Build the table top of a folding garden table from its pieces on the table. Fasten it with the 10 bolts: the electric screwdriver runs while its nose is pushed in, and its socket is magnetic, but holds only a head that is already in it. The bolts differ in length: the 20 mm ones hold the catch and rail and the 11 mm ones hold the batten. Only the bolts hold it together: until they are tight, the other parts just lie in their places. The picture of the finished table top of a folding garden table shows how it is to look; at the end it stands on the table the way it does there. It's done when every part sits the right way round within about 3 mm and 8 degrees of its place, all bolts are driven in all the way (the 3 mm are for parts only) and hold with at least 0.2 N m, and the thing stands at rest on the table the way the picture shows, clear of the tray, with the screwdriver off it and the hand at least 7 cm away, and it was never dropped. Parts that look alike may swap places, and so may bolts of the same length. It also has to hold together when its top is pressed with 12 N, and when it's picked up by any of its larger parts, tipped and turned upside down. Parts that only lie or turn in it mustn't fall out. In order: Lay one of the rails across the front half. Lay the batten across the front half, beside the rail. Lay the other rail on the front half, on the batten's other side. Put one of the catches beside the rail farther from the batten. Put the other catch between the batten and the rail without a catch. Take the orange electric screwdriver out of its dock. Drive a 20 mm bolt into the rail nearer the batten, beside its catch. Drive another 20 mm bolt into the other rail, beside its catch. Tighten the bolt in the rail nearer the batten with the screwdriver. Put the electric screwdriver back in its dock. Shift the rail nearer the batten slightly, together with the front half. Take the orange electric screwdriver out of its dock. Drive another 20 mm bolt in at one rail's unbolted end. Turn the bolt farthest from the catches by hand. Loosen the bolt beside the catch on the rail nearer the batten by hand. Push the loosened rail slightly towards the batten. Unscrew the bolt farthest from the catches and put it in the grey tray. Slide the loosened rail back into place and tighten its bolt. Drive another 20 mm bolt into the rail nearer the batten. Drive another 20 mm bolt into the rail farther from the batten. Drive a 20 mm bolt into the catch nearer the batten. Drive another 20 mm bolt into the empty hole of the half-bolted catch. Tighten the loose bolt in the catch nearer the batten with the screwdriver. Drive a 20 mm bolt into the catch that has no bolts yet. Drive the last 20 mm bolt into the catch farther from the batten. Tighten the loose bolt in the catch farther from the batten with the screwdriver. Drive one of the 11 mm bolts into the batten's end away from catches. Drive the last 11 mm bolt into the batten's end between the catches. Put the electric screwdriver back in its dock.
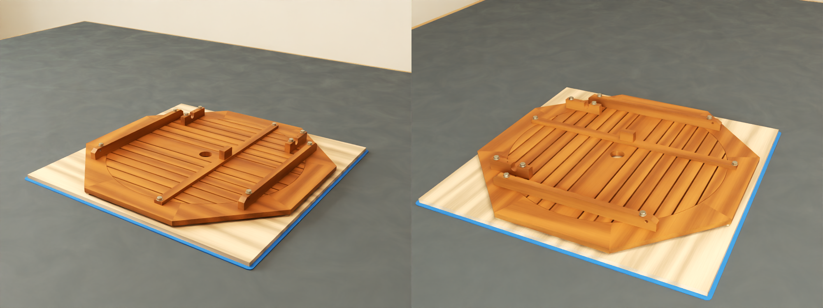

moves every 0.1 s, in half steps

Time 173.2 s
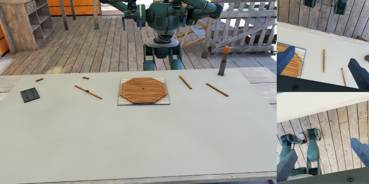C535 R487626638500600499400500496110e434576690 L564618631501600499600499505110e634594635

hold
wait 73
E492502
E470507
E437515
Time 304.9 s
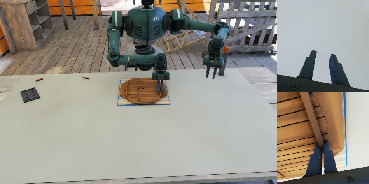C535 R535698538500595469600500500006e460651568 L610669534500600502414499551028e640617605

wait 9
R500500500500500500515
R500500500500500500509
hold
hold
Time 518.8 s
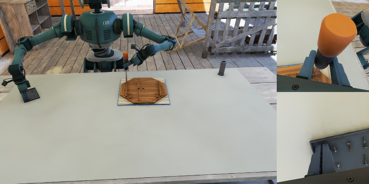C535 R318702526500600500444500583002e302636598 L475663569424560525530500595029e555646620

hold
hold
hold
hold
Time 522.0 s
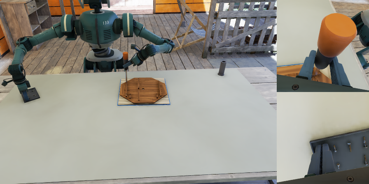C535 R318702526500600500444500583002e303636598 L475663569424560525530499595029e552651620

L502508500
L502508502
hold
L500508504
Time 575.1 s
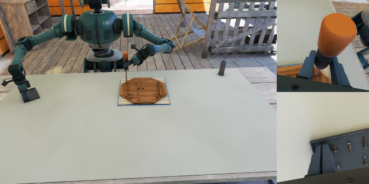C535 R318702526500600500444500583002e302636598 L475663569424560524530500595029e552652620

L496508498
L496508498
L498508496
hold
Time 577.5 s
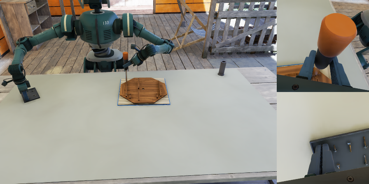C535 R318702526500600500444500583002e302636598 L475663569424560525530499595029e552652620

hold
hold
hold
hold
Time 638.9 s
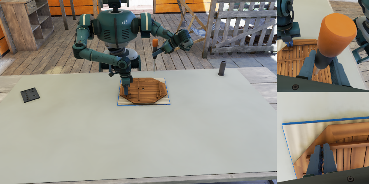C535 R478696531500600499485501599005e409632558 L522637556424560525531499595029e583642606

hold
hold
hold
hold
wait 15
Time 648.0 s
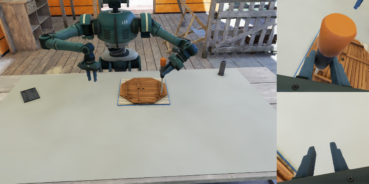C535 R423680546499600499405500530030e354622573 L533655526422561484479499598029e581646607

hold
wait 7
L500500502
L500502504
L500502508
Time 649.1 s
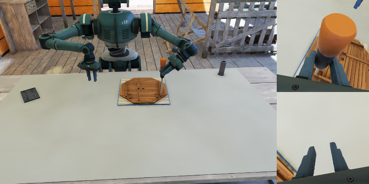C535 R423680546500600499405500530030e354622573 L533656526422561484479499598029e581647608

L500502508
L500502508
L498502508
L498502508
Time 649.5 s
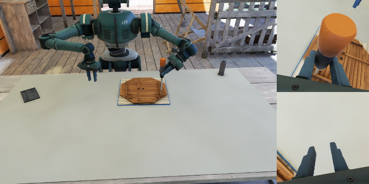C535 R423680546500600499405500530030e354622573 L532657528422561484479499598029e582647609

L498502508
L500504508
L500504504
hold
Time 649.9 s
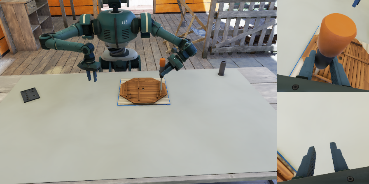C535 R423679546500600499405500530030e354622573 L532657529422561484479499598029e583647611

L500500500
hold
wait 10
L500502500
L500504500
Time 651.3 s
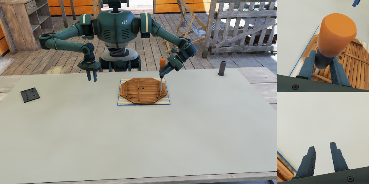C535 R423680546500600499405500530030e354622573 L532658529422561484479499598029e583647611

L500508500
L500508500
L500508500
L500508500
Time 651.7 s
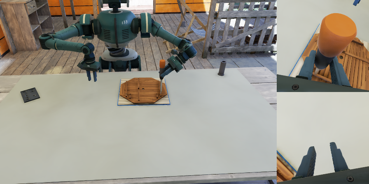C535 R423680546500600499405500530030e354622573 L532660529422561484479499598029e583648611

L500508500
L500508500
L500508502
L500508502
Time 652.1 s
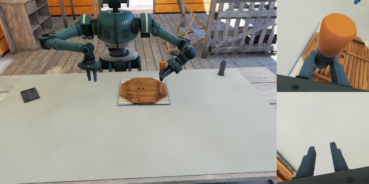C535 R423680546500600499405500530030e354622573 L532662529422561484479499598029e582648612

L500508500
L500506500500500500500
L500498500
L500498500
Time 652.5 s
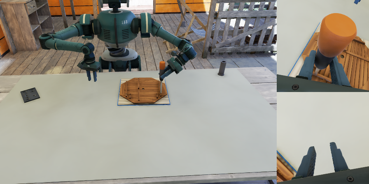C535 R423680546500600499405500530030e354622573 L532662529422561484479499598029e582648612

hold
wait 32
L500504500
L500508500
L500512500
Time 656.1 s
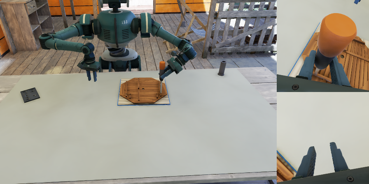C535 R423679546500600499405500530030e354622573 L532662529422561484479499598029e582648612

L500512500
hold
hold
L500510500
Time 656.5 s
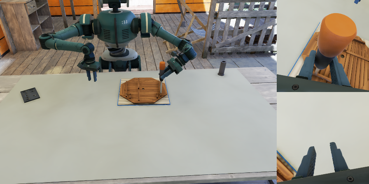C535 R423679546500600499405500530030e354622573 L532663529422561484479499598029e582649612

hold
L500510500
L500512500
hold
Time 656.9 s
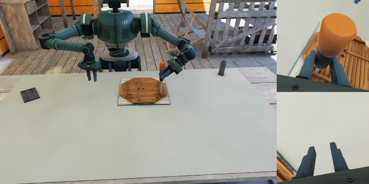C535 R423679546500600499405500530030e354622573 L532663529422561483479499598029e582649612

hold
hold
hold
hold
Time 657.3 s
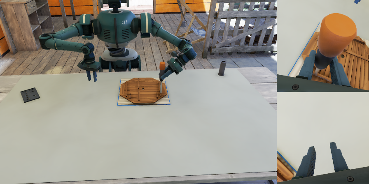C535 R423679546500600499405500530030e354622573 L532663529422560483479499598029e582649612

hold
L500512500
hold
hold
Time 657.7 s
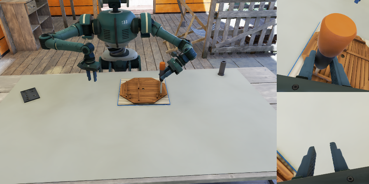C535 R423679546500600499405500530030e354622573 L532664529422560483479499598029e582649612

hold
hold
hold
L500512498
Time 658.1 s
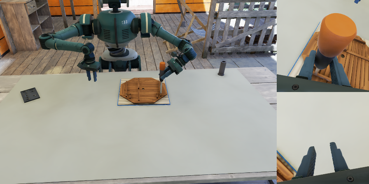C535 R423679546500600499405500530030e354622573 L532664529422560483479499598029e582649612

hold
hold
L498510500
hold
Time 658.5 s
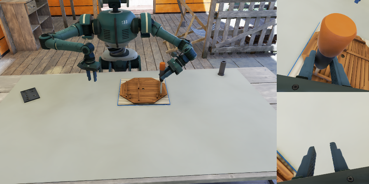C535 R423679546500600499405500530030e354622573 L532664529422561484479499598029e582649612

L500512500
hold
hold
hold
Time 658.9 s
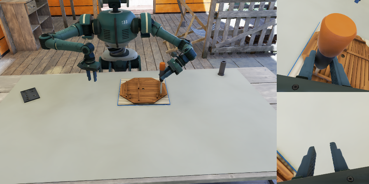C535 R423679546500600499405500530030e354622573 L532664529422560483479499598029e582649612

hold
hold
hold
hold
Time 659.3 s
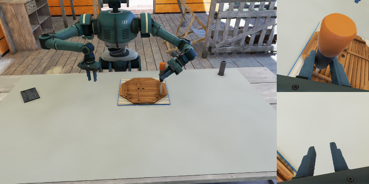C535 R423679546500600499405500530030e354622573 L532664529422560483479499598029e582649612

L500512500
hold
hold
hold
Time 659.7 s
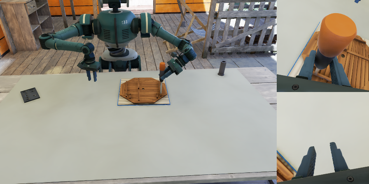C535 R423679546500600499405500530030e354622573 L532664529422560483479499598029e582649612

hold
hold
hold
L500512498
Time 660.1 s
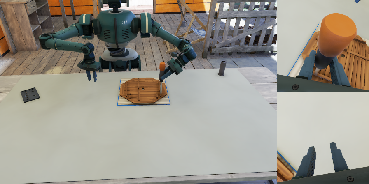C535 R423679546500600499405500530030e354622573 L532664529422560483479499598029e582649612

hold
hold
hold
hold
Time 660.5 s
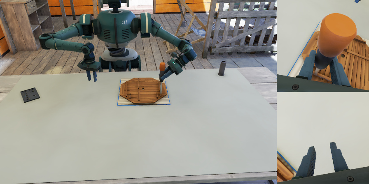C535 R423679546500600499405500530030e354622573 L532664529422560484479499598029e582649612

L498512500
hold
hold
hold
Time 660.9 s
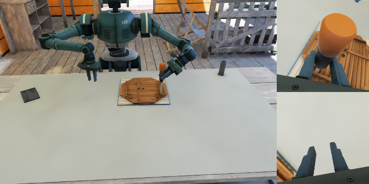C535 R423679546500600499405500530030e354622573 L532665529422561483479499598029e582649612

hold
hold
hold
L500512500
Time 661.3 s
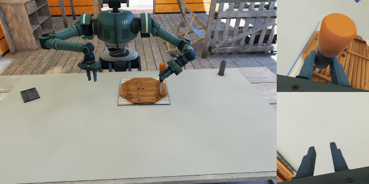C535 R423679546500600499405500530030e354622573 L532665529422561484479499598029e582649612

hold
hold
hold
hold
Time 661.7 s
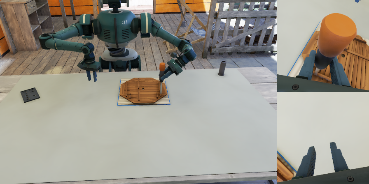C535 R423679546500600499405500530030e354622573 L532665529422561483479499598029e582649612

hold
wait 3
L500512500
hold
hold
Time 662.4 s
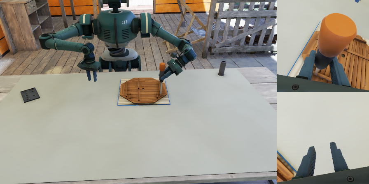C535 R423679546500600499405500530030e354622573 L532665529422560483479499598029e582649613

hold
hold
Le506490502
hold
hold
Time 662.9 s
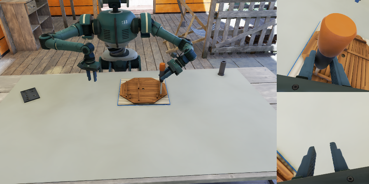C535 R423679546500600499405500530030e354622573 L532665529422560483479499598029e583648613

hold
hold
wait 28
L500508500
L500500500
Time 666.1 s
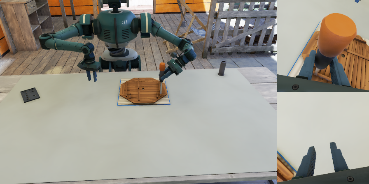C535 R423679546500600499405500530030e354622573 L532665529422560483479499598029e583648613

L498486500
L494470502500502500500
L484450501500508504500
L470442503502514508500
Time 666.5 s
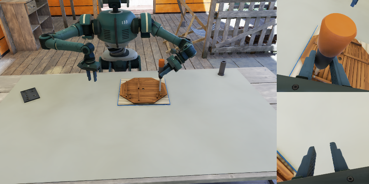C535 R423679546499600499405500530030e354622573 L530657529421560487483499598029e583646611

L450448502502520508500
L432458501502524510500
L422468498500528510500
L418476498500528508500
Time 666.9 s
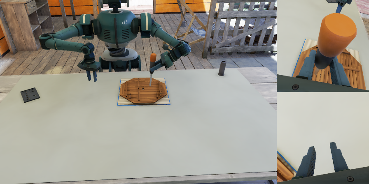C535 R423679546499600499405500530030e354622573 L515649529416554503502498600029e576647599

L416482498500528504500
L414488500500528502500
L414494500498526502500
L414498498498526500500
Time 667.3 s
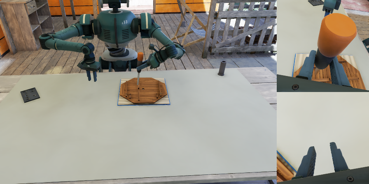C535 R423679546499600499405500530030e354622573 L496647529418553520523498597029e565648587

L418504498496526496500
L420514498496526494500
L430524499496522494500
L442532499496520492500
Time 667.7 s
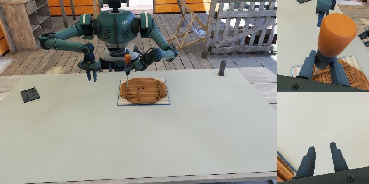C535 R423680546499600499405500530030e354622573 L479651529425558533540499592029e552647576

L460536500496516494500
L476536499496510496500
L488530499498504498500
L496518500
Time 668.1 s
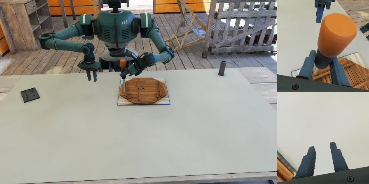C535 R423679546499600499405500530030e354622573 L474658529430561537546499589029e546648574

L500508500
L502502500
hold
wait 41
L502500502
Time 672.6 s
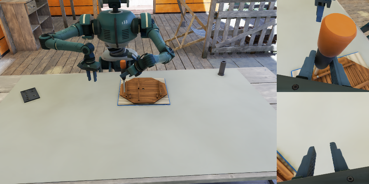C535 R423680546500600499405500530030e354622573 L474659529430561537546499589029e546648574

L504502502
L506506504
L508508504
L508508504
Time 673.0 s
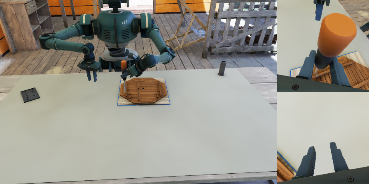C535 R423680546500600499405500530030e354622573 L475660530430561537546499589029e547649575

L506506504
L504506504
L502504502
L502502500
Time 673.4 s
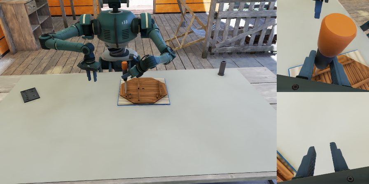C535 R423680546500600499405500530030e354622573 L476662530430560537546499589029e548650576

hold
hold
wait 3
Le504492498
hold
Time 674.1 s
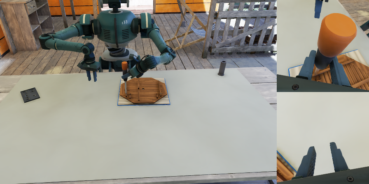C535 R423679546500600499405500530030e354622573 L476662530430560537546499589029e548649576

hold
hold
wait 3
L500502502
L500508502
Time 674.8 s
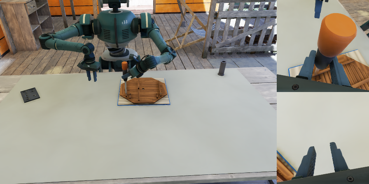C535 R423680546500600499405500530030e354622573 L476662530430560537546499589029e549649576

L500510500
L500510500
L500510500
L500512500
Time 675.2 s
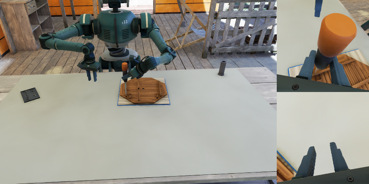C535 R423679546500600499405500530030e354622573 L476664530429560537546500589029e549650576

hold
L500508500500500498500
L500510498
hold
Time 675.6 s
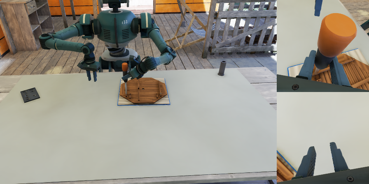C535 R423679546500600499405500530030e354622573 L476664530430561537546499589029e549650576

hold
hold
hold
hold
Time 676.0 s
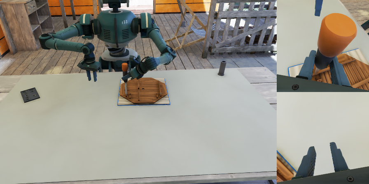C535 R423680546500600499405500530030e354622573 L476664530430561537546499589029e548650576

L500508502
L500510502
hold
hold
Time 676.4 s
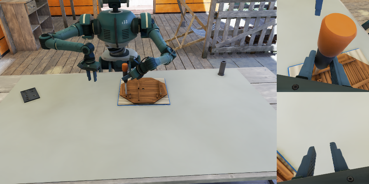C535 R423679546500600499405500530030e354622573 L476665530430561537546499589029e549650576

hold
L498510500
hold
hold
hold
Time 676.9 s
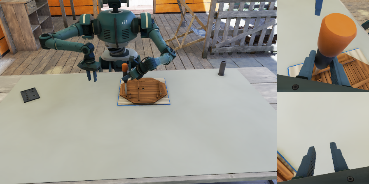C535 R423679546500600499405500530030e354622573 L476665530430561537546499589029e548650576

hold
Le506496500
hold
hold
